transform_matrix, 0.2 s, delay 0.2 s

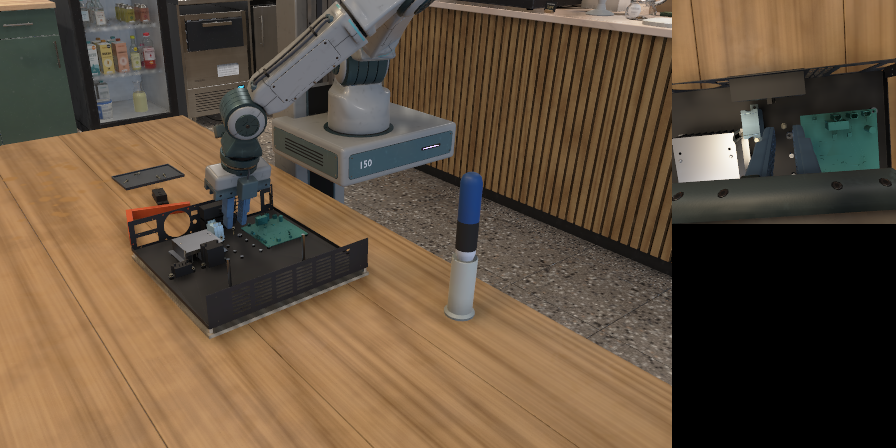R 194 -404 813, -26 -1 -97, 0 100 -1, 18. Base. Camera 1146 -868 1304, -72 54 -43, 59 80 0
matrix: -0.966 -0.001 -0.258 0.194 0.001 1.000 -0.007 -0.404 0.258 -0.008 -0.966 0.813; gripper: 0.018
base: 0.000 0.000 0.000

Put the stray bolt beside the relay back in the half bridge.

matrix: -0.966 -0.001 -0.258 0.194 0.001 1.000 -0.008 -0.403 0.258 -0.008 -0.966 0.812; gripper: 0.013
